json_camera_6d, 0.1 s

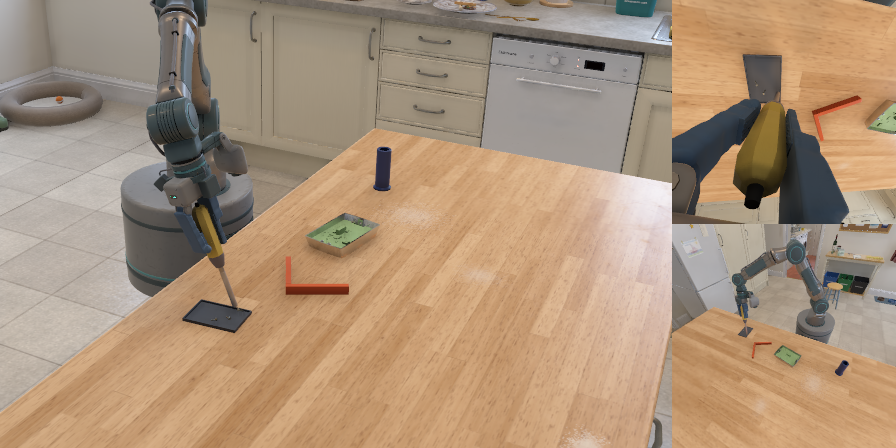R -231 29 1642, 25 86 43, 55 -50 67, 30. Base. Camera 914, 3 -90 -44
{"arm": {"position": [-0.231, 0.029, 1.642], "rotation": [-0.792, -0.071, 0.606, 0.555, -0.498, 0.667], "gripper": 0.030}, "base": [0.000, 0.000, 0.000]}

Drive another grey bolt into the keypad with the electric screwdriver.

{"arm": {"position": [-0.263, 0.035, 1.648], "rotation": [-0.679, 0.026, 0.733, 0.582, -0.591, 0.560], "gripper": 0.021}, "base": [0.000, 0.000, 0.000]}
